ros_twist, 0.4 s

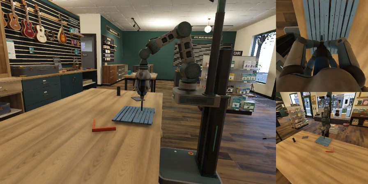R 402 237 181, 0 1 -100, 69 -73 -1, 25, tips 0 -23 155, 22 0 156, 0 21 156, -22 0 156. Base. Camera 289 1224 398, 14 -97 -21, -99 -15 4

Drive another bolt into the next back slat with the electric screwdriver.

twist: {linear: {x: -0.001, y: -0.164, z: -0.006}, angular: {x: 0.00, y: 0.00, z: 0.00}}
gripper: {position: 0.010}
thumb: {thumb_x: 0.000, thumb_y: 0.000, thumb_z: 0.000}
index: {index_x: 0.000, index_y: 0.000, index_z: 0.000}
middle: {middle_x: 0.000, middle_y: 0.000, middle_z: 0.000}
ring: {ring_x: 0.000, ring_y: 0.000, ring_z: 0.000}
cmd_vel: {linear: {x: 0.000, y: 0.000}, angular: {z: 0.000}}
